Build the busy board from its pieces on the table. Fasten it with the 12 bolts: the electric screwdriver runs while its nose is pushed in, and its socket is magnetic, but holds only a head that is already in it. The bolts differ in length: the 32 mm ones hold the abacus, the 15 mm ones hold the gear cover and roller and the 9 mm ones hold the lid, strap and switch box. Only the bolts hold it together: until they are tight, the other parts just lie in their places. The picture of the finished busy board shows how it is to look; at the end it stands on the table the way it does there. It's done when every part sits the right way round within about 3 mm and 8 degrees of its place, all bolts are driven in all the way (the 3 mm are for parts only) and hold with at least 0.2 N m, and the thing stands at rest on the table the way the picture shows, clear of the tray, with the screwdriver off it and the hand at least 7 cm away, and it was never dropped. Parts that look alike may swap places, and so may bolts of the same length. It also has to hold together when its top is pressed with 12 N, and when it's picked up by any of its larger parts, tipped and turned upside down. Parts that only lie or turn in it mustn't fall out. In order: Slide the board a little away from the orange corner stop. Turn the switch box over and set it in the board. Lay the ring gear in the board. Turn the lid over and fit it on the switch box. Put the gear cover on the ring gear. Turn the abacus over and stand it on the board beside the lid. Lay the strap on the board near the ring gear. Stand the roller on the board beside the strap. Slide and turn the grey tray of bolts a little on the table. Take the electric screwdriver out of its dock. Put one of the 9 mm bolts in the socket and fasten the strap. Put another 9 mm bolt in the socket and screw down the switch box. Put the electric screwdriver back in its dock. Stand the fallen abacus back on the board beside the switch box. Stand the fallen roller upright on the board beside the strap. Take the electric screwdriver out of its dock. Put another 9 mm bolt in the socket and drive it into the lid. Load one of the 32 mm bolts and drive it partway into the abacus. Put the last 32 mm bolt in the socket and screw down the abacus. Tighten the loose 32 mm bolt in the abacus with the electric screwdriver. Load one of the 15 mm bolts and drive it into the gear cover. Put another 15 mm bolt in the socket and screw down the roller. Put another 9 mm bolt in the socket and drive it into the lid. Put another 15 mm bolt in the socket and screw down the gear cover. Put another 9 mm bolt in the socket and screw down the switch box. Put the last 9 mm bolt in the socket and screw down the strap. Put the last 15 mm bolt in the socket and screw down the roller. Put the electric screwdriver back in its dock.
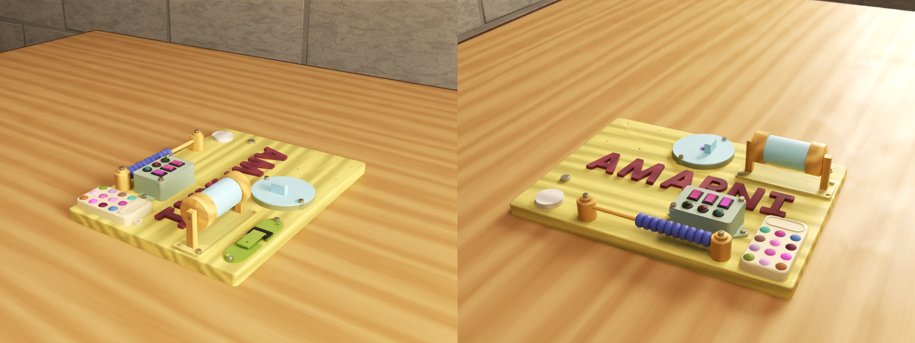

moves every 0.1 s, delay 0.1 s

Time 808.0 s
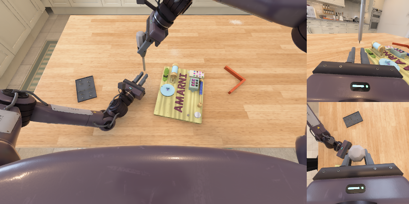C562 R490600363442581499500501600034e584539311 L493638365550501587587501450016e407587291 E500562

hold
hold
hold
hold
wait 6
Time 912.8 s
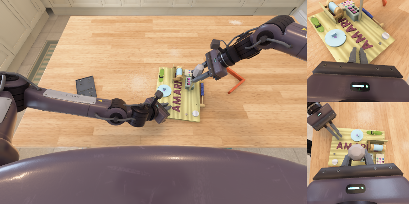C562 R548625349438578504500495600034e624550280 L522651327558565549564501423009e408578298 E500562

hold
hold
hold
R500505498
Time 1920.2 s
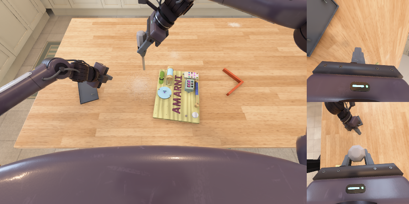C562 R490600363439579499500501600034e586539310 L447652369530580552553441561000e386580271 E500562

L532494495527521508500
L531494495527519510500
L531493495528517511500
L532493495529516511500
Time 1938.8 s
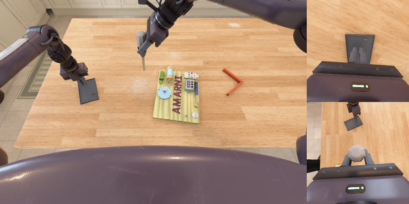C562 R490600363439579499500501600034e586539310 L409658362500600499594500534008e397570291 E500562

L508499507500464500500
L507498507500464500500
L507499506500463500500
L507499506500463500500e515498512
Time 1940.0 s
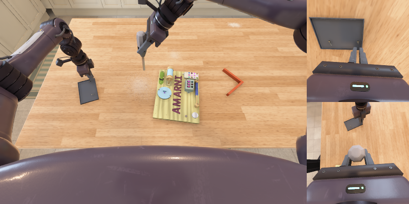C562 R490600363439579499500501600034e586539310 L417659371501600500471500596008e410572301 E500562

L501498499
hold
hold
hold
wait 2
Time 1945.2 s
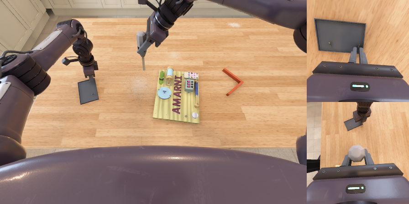C562 R490600363439579499500501600034e586539310 L415661370479597491467501594008e422572307 E500562

L500502496
L501502497
L501501497
L501500498
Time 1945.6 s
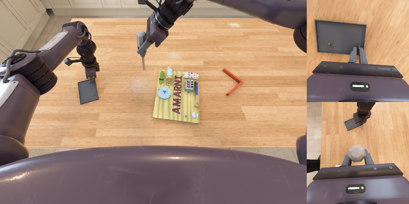C562 R490600363439579499500501600034e586539310 L415662370474596490467501594008e425572307 E500562

L500499499
L500499500
L500499499
L500499499501500499500
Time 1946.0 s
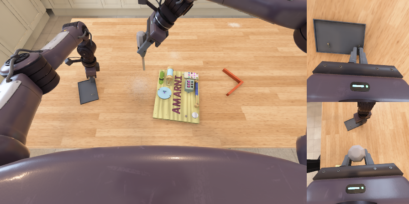C562 R490600363439579499500501600034e586539310 L415663370475596490467501594007e427572308 E500562

L500500499502500494500
L500500499504500490500
L500501499505500489500
L500501499505500488500
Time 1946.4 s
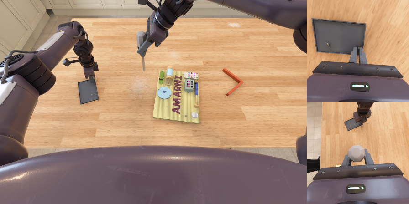C562 R490600363439579499500501600034e585539310 L415663371482598492467501594006e421573306 E500562

L500502499505500488500
L500501499505500490503
L500501498503500494503
L500500498501500498503
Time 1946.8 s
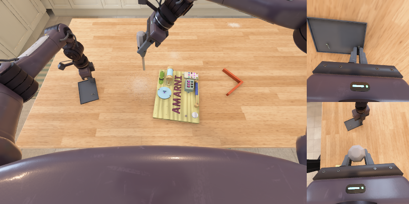C562 R490600364439579499500501600034e586539310 L415664371499600499467500595007e411574301 E500562

L500500498500500500503
L500500499500500501503
L500500499
hold
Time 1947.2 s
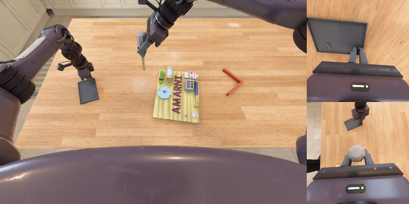C562 R490600363439579499500501600034e586539310 L415664371500600500467501595008e411574301 E500562

hold
hold
L499500499501499500503
L498500499501499500503
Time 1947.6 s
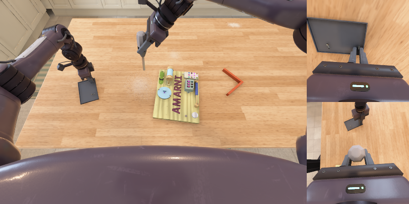C562 R490600364439579499500501600034e586539310 L415664370500600499468501595010e411574301 E500562

L497500500500500500496
hold
L496500499
L496500499501499501490
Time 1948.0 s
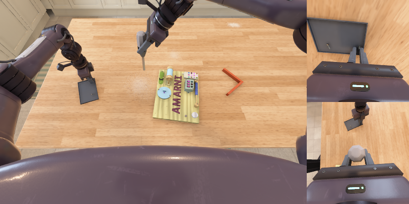C562 R490600364439579499500501600034e585539310 L415664371501600499468501595010e411574301 E500562

hold
L499500497
hold
hold
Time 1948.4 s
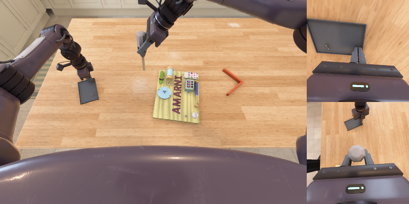C562 R490600363439579499500501600034e586539310 L414664371501600500467500594002e410574300 E500562

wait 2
L500499497
L500496497
L501492497
L502487498501501500500
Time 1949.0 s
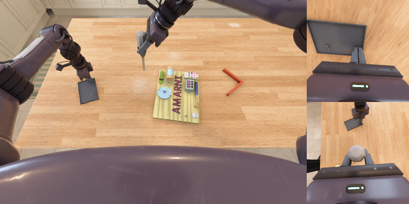C562 R490600363439579499500501600034e586539310 L414663370500600500467500594002e410574300 E500562

L506484498502504499500
L511484498505509498500
L518487498509515496500
L524491497513520495500
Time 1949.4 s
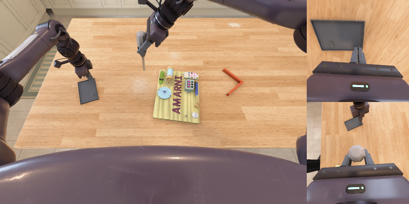C562 R490600363439579499500501600034e586539310 L417657370502600505476495597002e405573297 E500562

L530494496516525495500e474502475
L533496496519527496500
L534496495520528498500
L534496495521527499500
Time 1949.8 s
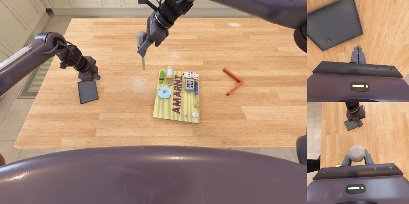C562 R490600363439579499500501600034e586539310 L429655369514595527513471595002e393574285 E500562

L533495496522526500500
L533495496523526502500
L533495496525524504500
L533495496526523506500
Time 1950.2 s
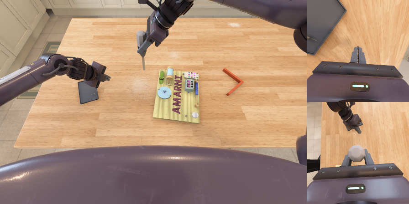C562 R490600363439579499500501600034e586539310 L444653368528583548547445569002e386574274 E500562

L533495496526522507500
L533494496527520508500
L532493495527519510500
L532493495528517511500
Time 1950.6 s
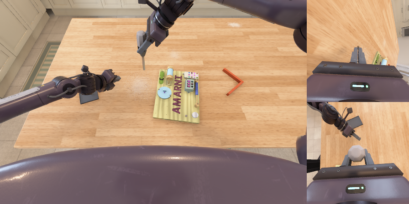C562 R490600364439579499500501600034e586539310 L458651367538564567570433524002e384577269 E500562

L532494495529515512500
L531494495529514513500
L530493495530512513500e515520508
L530493494530510514500
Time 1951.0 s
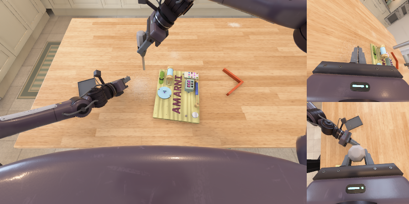C562 R490600364439579499500501600034e586539310 L472648366545540580582447480002e387583268 E500562

L532493493530508515500
L531493494530506515500
L528493494528504514500
L523494495523502512500
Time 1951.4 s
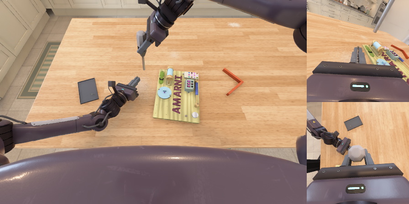C562 R490600364439579499500501600034e586539310 L485645363549513586587481454002e396593272 E500562

L517496496516501508500
L510497497510501505500
L504498498
L501499499501500500500
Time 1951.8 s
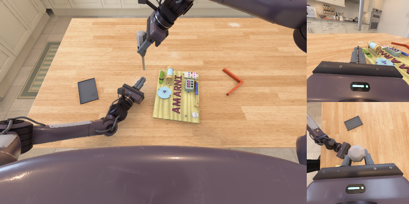C562 R490600364439579499500501600034e585539310 L491643362550500587587501450002e403600274 E500562

hold
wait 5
L500499499500500500509
L501499500
L502499501
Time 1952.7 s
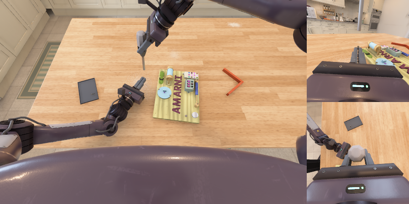C562 R490600364439579499500501600034e586539310 L491643362550500587587501450002e404600274 E500562

L503499503
L503499504
L503499504500500500509
L502498504
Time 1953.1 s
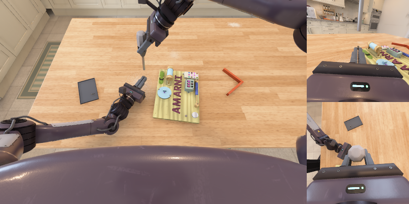C562 R490600364439579499500501600034e586539310 L493644364550500587587501450002e405601275 E500562

L501498503500500500509
L501499501
L501499500
hold
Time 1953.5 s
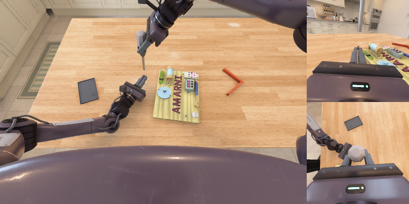C562 R490600364439579499500501600034e586539310 L493643365550500587587501450003e405601276 E500562

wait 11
R501499499
R501503499
R501508498
R501511498
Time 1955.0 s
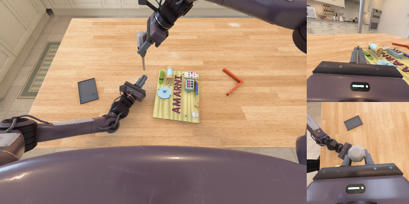C562 R490601364439579499500501600034e586539310 L493643365550500587587501450003e405601276 E500562

R502511499
R502510499
R501507499
R501503498
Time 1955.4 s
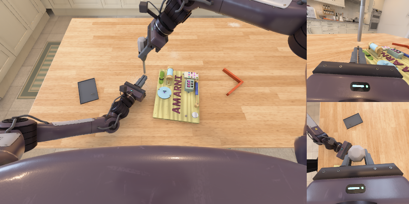C562 R490607364439579499500501600034e586542311 L493643365550500587587501450003e405601276 E500562

R501501498
hold
hold
R500498499
hold
